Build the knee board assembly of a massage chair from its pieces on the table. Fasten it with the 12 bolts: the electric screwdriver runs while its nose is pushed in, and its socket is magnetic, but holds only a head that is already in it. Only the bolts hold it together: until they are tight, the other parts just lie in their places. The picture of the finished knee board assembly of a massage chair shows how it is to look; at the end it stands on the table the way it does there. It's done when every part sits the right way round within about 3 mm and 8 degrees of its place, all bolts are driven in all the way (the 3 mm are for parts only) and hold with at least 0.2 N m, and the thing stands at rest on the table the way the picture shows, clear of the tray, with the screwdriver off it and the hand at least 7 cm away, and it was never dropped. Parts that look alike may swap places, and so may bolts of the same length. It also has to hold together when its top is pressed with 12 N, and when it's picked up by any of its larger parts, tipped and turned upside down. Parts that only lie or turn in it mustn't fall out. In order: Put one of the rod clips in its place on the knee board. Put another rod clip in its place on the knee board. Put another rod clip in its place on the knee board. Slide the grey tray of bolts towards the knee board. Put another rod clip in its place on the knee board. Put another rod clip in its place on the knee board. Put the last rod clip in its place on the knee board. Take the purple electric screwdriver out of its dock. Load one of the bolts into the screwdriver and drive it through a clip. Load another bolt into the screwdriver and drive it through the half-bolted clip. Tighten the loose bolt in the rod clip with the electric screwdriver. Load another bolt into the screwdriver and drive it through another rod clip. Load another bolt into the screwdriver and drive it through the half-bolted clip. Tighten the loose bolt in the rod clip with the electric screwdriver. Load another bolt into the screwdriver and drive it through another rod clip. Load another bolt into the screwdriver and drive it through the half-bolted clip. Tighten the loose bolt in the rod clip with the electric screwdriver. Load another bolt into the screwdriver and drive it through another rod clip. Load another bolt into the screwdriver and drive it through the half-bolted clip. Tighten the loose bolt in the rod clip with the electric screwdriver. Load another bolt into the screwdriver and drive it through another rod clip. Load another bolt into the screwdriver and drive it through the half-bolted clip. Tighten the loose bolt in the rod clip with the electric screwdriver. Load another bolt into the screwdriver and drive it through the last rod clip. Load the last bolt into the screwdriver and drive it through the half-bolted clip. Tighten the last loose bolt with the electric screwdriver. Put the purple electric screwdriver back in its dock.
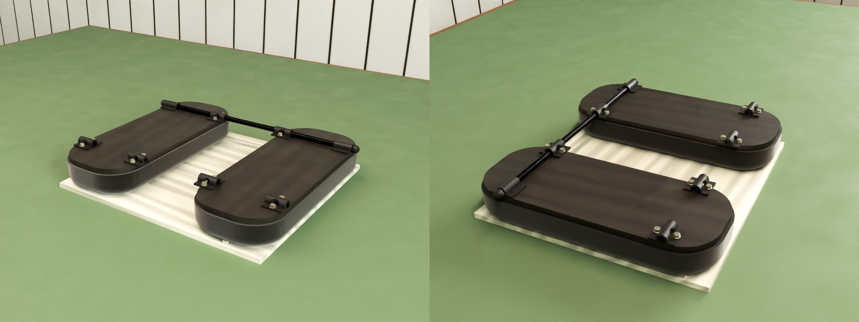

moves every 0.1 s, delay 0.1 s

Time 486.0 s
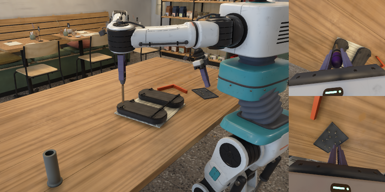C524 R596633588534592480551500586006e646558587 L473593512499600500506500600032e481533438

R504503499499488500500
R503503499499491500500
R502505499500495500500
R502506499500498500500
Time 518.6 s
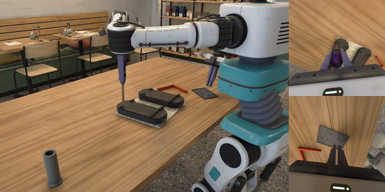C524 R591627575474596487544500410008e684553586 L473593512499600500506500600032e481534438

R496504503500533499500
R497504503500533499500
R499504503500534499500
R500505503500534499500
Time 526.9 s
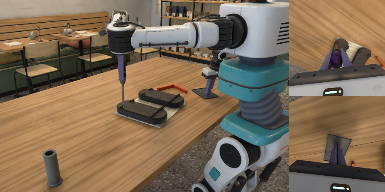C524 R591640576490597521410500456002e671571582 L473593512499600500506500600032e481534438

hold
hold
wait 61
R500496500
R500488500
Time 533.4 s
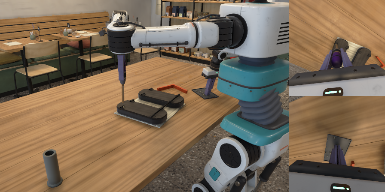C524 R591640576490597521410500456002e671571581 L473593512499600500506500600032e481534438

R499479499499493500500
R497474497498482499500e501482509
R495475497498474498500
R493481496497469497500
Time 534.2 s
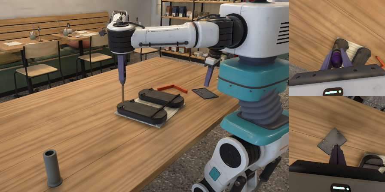C524 R587624573487599507457500410002e667559588 L473593512499600500506500600032e481534438

R489491494499467494500
R488491495499468494500
R487492495500468494500e472488504
R486493495501467494500
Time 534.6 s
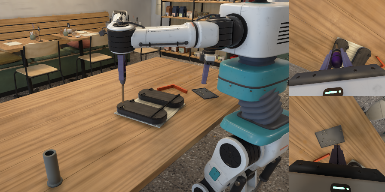C524 R582620571495600500505500400002e656555590 L473593512499600500506500600032e481533438

R486493495502467494500
R485493494502467495500
R485494493503467495500
R484495493504467495500
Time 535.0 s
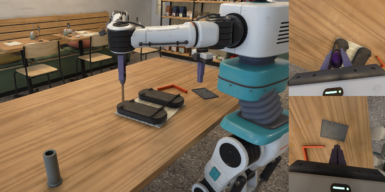C524 R575617568503600502552500415002e643551589 L473593512499600500506500600032e481533438

R483495494505467496500
R483495494505468497500
R484496494505468497500
R483496493505467498500
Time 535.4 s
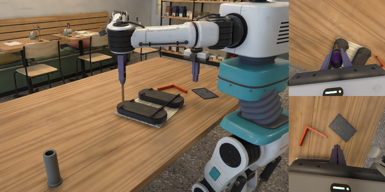C524 R568615565506599512587500450002e632547587 L473593512499600500506500600032e481533438

R483496491506467499500
R483496490506467499500e483488495
R483496490506467500500
R483496490506467501500
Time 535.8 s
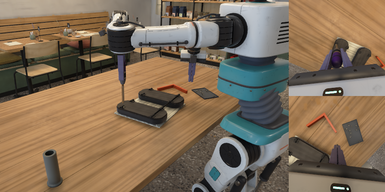C524 R561613561500597523600500498002e624543584 L473593512499600500506500600032e481533438

R484497489506468501500
R483498489505468502500
R482498489505467503500
R483498489505467503500
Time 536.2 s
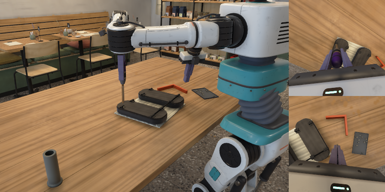C524 R554612556485595527589500546002e622540584 L473593512499600500506500600032e481533438

R483498488505467504500
R484498488504467505500
R485498488503468505500
R485498488502468505500
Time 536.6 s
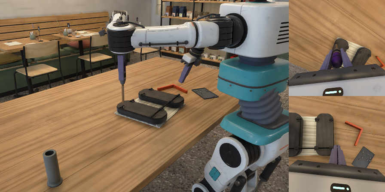C524 R547612551467592522555500583002e625538586 L473593512499600500506500600032e481533438

R484498487502467506500
R483499486502467507500
R479500482501471510500
R471500477500478513500
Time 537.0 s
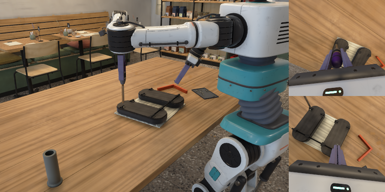C524 R539611546451587505510500600002e630538588 L473593512499600500506500600032e481533438

R465501473500487516500
R461501471500495517500
R460502470499499518500
R460504470498500519500
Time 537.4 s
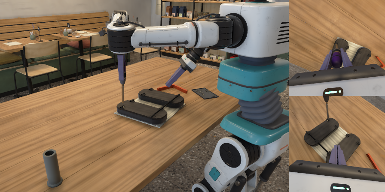C524 R526612536435576496493500600002e627545585 L473593512499600500506500600032e481533438

R461507472498501519500
R461509474499501519500
R463513475499501516500
R467518477499501512500
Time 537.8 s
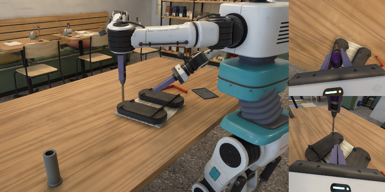C524 R507616522416553494492499600002e620569571 L473593512499600500506500600032e481533438

R476522483499501508500
R488525491
R496524497
R499519499
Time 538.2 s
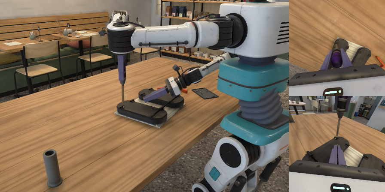C524 R498625516411545494493499600002e618579561 L473593512499600500506500600032e481533438

R500512499
hold
hold
R501506501500500498500
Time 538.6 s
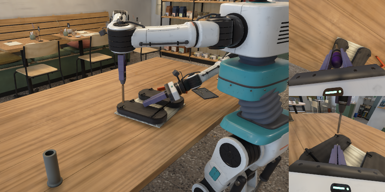C524 R498628515410544494493499600002e619581560 L473593512499600500506500600032e481533438

hold
hold
hold
hold
hold
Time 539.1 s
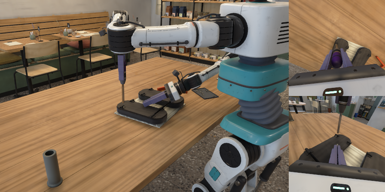C524 R498628515410544494493499600002e619581560 L473593512499600500506500600032e481533438

hold
hold
hold
hold
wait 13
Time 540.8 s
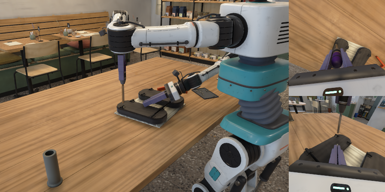C524 R498628515410544494493499600002e619581560 L473593512499600500506500600032e481533438

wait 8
L500498500
L504493501500499500500
L510488502500497500500
L523486503500495500500
L535487503500492500500
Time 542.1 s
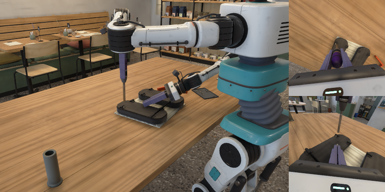C524 R498628515410544494493499600002e619581560 L476589513499600500503500600032e481532439

L540490504499491500500e499495508
Re500502499 L539494505499491499500
L533499504500492499500e499498510
L526503503500494499500
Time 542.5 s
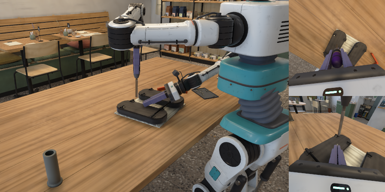C524 R498628515410544494493499600002e619581560 L493586514498600500489500599032e481532442

L517506502500496499500
L508509500
L503506500
hold
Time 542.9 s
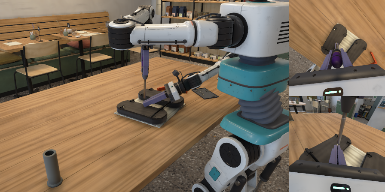C524 R498628515410544494493499600002e619581560 L499589515499600500484500599032e481532444

hold
hold
hold
hold
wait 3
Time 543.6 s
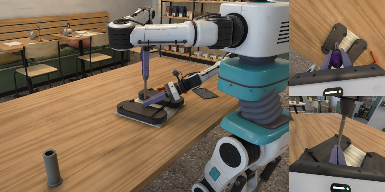C524 R498628515410544494493499600002e619581560 L500589515499600500485500599032e481532444

hold
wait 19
L499500500
L496501500
L493503499
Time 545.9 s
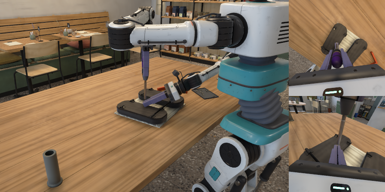C524 R498628515410544494493499600002e619581560 L499589515499600500485500599032e481532444

L493504499
L495505499
R501505501 L497504500
L499503500
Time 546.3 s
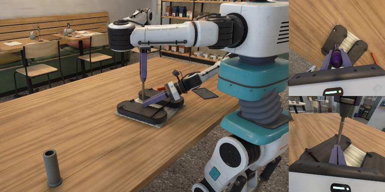C524 R498628515410544494493499600002e619581560 L497591515499600500485500599032e481533442

L500502500
L500502500
L498501500
L497501500
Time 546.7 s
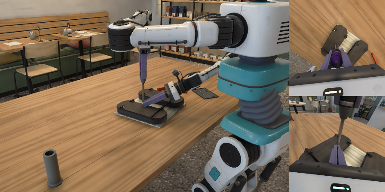C524 R498628515410544494493499600002e619581560 L497592515499600500485500599032e481533442

L499501499
L502501498
L503501498
L502501499499499500500
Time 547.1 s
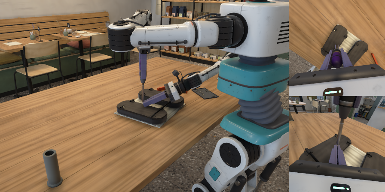C524 R498628515410544494493499600002e619581560 L497592514499600500485500599032e481533442

L501501500499496500500
L501501501499493500500
L500501503500490499500
L499500503500491499500
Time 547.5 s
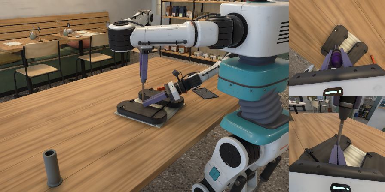C524 R498628515410544494493499600002e619581560 L497593515498600499477500597032e481533443

L499499502500498499500
L498499501501507500500
L498499500501514500500
L497499499501517500500
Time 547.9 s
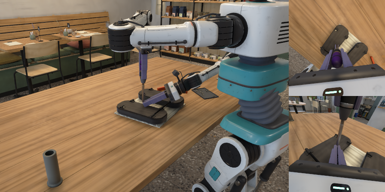C524 R498628515410544494493499600002e619581560 L497593515499600499482501598032e481534443

L498499499501515500500
L500499500501511501500
L501500500500500501500
L501500501500490501500
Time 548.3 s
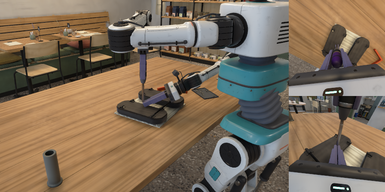C524 R498628515410544494493499600001e619581560 L497593514499600500498500600032e481534442

L500500500500491500500
hold
hold
hold
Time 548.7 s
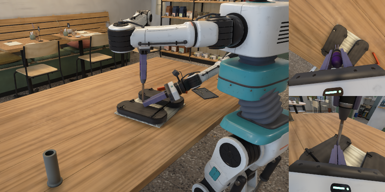C524 R498628515410544494493499600001e619581560 L497593515499600500488500599032e481534442

hold
hold
hold
hold
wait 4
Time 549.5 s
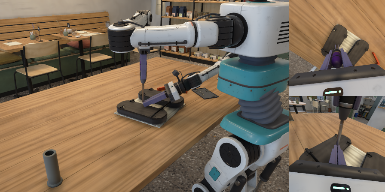C524 R498628515410544494493499600001e619581560 L497593514499600500488500599032e481534442

hold
R501506501500500498514
R501506501500500498509
hold
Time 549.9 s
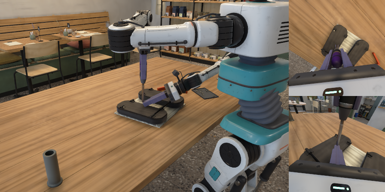C524 R498628515411544493492499600000e619581560 L497593514498600499488500599032e481534442

hold
hold
hold
hold
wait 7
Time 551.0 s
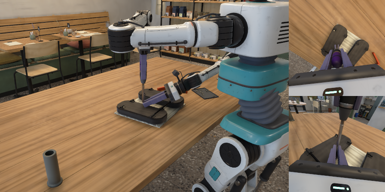C524 R498628515411544493492499600008e619581560 L497593514499600500488500599032e481534442

hold
hold
hold
hold
hold
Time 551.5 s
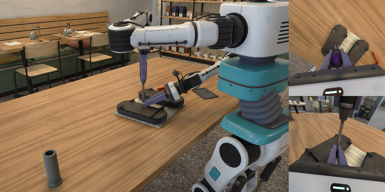C524 R498628515411544493492499600008e619581560 L497593514499600500488500599032e481534442

hold
hold
hold
hold
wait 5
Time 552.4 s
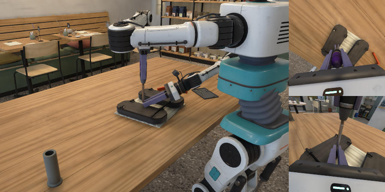C524 R498628515411544493492499600008e619581560 L497593514499600500488500599032e481534442

hold
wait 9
L499494500
L499486500
L488484500e500492498
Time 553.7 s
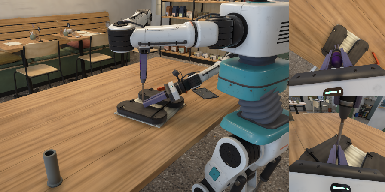C524 R498628515411544493492499600008e619581560 L497591514499600500488500599032e481534442

L470489499
L460496497
L460503495
L464507495
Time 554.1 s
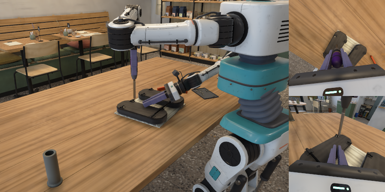C524 R498628515411544493492499600008e619580559 L482588513499600499488500599032e481532440

L470509497
L480509499
L490510500
L496507500
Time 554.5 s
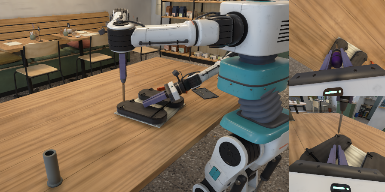C524 R498628515411544493492499600008e619580559 L473592512499600500488500599032e481533439

hold
L499500500
hold
hold
hold
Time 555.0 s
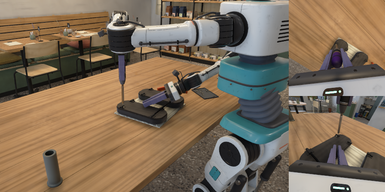C524 R498628515411544493492499600008e619580559 L473593512499600500488500599032e481533438

hold
hold
hold
hold
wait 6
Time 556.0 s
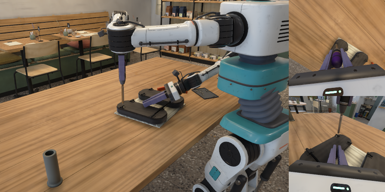C524 R498628515411544493492499600008e619580559 L473593512499600500488500599032e481533438

hold
hold
hold
hold
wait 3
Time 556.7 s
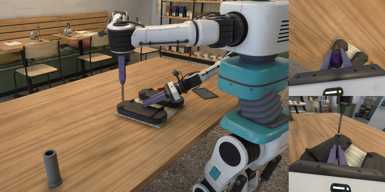C524 R498628515411544493492499600008e619580559 L473593512499600500488500599032e481533438

hold
hold
hold
hold
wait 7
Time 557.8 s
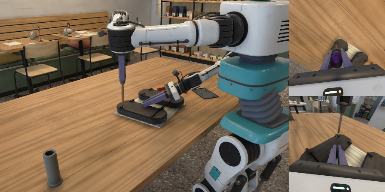C524 R498628515411544493492499600008e619580559 L473593512499600500488500599032e481533438

hold
hold
hold
hold
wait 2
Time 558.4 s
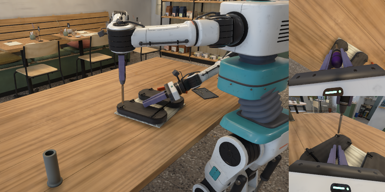C524 R498628515411544493492499600008e619580559 L473593512499600500488500599032e481533438

hold
hold
hold
hold
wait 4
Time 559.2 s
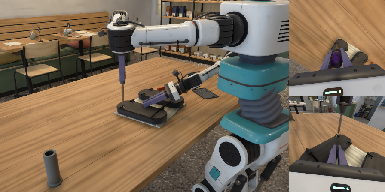C524 R498628515411544493492499600008e619580559 L473593512499600500488500599032e481533438

L497501500
L492503501
L491505501
L494506501
L497505501
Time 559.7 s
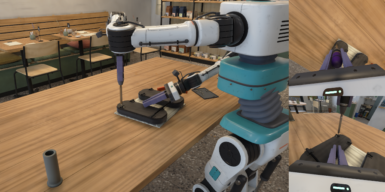C524 R498628515411544493492499600008e619580559 L470595512499600500488500599032e481534439

L499503501
L500501501
L500501501
L500501500
